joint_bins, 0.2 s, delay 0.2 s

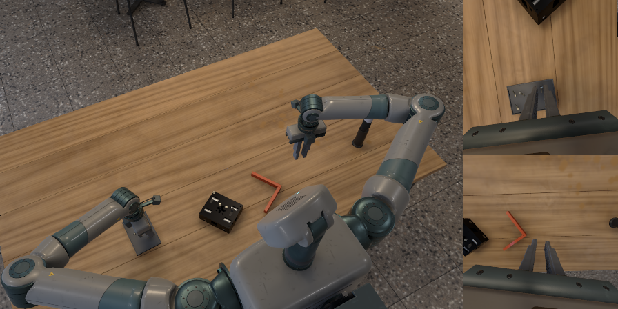R joints 93 64 -96 127 89 -87 -108, 473 -329 177, 0 0 -100, -17 -98 0, 21. L joints 84 58 -105 120 -100 67 -24, 491 272 54, 0 -14 -99, -100 -4 1, 15. Torso joints 692. Base. Camera -162 278 1403, 50 -26 -83, -45 -90 1

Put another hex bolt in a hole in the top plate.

128 128 128 128 128 128 128 42 126 127 128 127 126 127 129 30 128 128 128 128
